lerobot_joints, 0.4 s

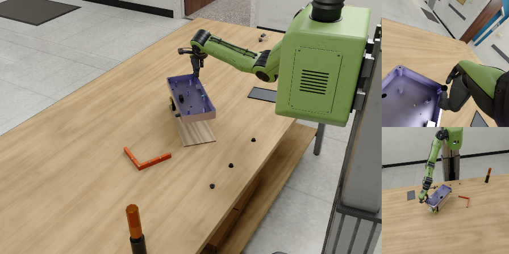R joints 29 32 70 -77 50, 574 -501 140, 0 0 -100, 49 -87 0, 12, tips 18 28 107, 17 66 108, 7 44 70, -10 41 62. Torso joints 761. Base. Camera -17 878 937, 34 -74 -58, -92 -39 -4
{"j1.pos": 28.7, "j2.pos": 32.1, "j3.pos": 69.7, "j4.pos": -76.9, "j5.pos": 50.3, "grip.pos": 13, "thumb_x.pos": 18.1, "thumb_y.pos": 27.7, "thumb_z.pos": 106.8, "index_x.pos": 17.3, "index_y.pos": 66.1, "index_z.pos": 108.3, "middle_x.pos": 6.5, "middle_y.pos": 43.9, "middle_z.pos": 69.8, "ring_x.pos": -9.9, "ring_y.pos": 40.5, "ring_z.pos": 61.6, "t1.pos": 761.4, "forward.pos": 0.0, "left.pos": 0.0, "turn_left.pos": 0.0}

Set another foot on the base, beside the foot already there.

{"j1.pos": 19.3, "j2.pos": 36.3, "j3.pos": 83.9, "j4.pos": -81.7, "j5.pos": 52.8, "grip.pos": 13, "thumb_x.pos": 18.0, "thumb_y.pos": 27.3, "thumb_z.pos": 107.1, "index_x.pos": 17.3, "index_y.pos": 66.6, "index_z.pos": 108.2, "middle_x.pos": 6.5, "middle_y.pos": 43.1, "middle_z.pos": 72.8, "ring_x.pos": -9.9, "ring_y.pos": 40.5, "ring_z.pos": 65.5, "t1.pos": 761.3, "forward.pos": 0.0, "left.pos": 0.0, "turn_left.pos": 0.0}
